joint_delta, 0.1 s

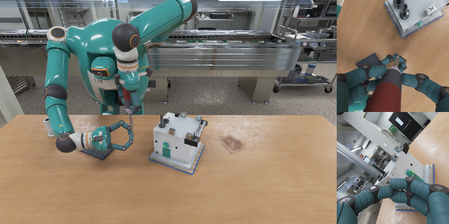R joints 67 6 -34 41 -54 68 -139, 506 191 153, -22 98 -2, 66 13 -74, 0, tips 0 -6 128, 12 4 129, -12 4 130. L joints 128 59 -113 84 -50 78 71, 509 191 277, -13 -8 -99, 83 54 -15, 21, tips 0 20 129, 12 -17 130, -12 -20 130. Torso joints 460. Base. Camera 1057 323 607, -84 0 -54, 0 100 0

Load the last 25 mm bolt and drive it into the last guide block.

R499500500501500499500500t500500500i500499500m500499500 L494500498504497491504485t500488493i500512493m500510496 B500500500
